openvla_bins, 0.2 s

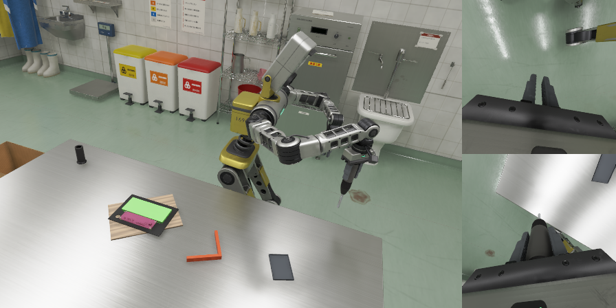R 466 84 1233, -9 84 54, -91 14 -38, 37. L 521 0 1729, -9 84 53, -70 -43 57, 13. Base. Camera 986, 9 -84 -53

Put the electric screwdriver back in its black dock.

127 129 127 128 128 128 64 128 129 127 128 128 128 29 106 128 127
